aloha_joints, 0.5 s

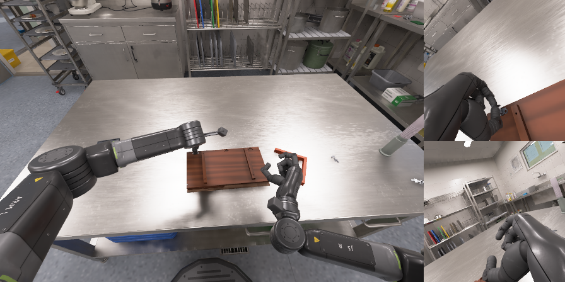R joints 18 52 -67 130 -61 -89 155, 416 -223 151, 93 26 -25, 34 -84 42, 19, tips 17 24 106, 17 71 107, 6 43 74, -10 40 66, -22 39 59. L joints 71 17 -87 84 33 -79 82, 560 36 40, -1 2 -100, -98 -17 0, 0, tips 18 -38 106, 19 -52 108, 6 -45 63, -10 -43 56, -22 -42 51. Torso joints 274. Base. Camera 100 -7 602, 67 -4 -74, -6 -100 0
[1.241, 0.295, -1.515, 1.460, 0.568, -1.374, 1.437, 0.00, 0.018, -0.038, 0.106, 0.019, -0.052, 0.108, 0.006, -0.045, 0.063, -0.010, -0.043, 0.056, -0.022, -0.042, 0.051, 0.307, 0.911, -1.169, 2.275, -1.065, -1.549, 2.708, 0.19, 0.017, 0.024, 0.106, 0.017, 0.071, 0.107, 0.006, 0.043, 0.074, -0.010, 0.040, 0.066, -0.022, 0.039, 0.059, 0.274, 0.000, 0.000, 0.000]

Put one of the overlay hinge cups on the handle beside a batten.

[1.232, 0.344, -1.541, 1.518, 0.520, -1.268, 1.372, 0.00, 0.019, -0.042, 0.104, 0.020, -0.048, 0.106, 0.006, -0.045, 0.063, -0.010, -0.042, 0.056, -0.021, -0.042, 0.052, 0.307, 0.911, -1.169, 2.274, -1.065, -1.549, 2.708, 0.19, 0.017, 0.023, 0.106, 0.016, 0.070, 0.107, 0.006, 0.044, 0.074, -0.010, 0.040, 0.065, -0.021, 0.039, 0.059, 0.274, 0.000, 0.000, 0.000]
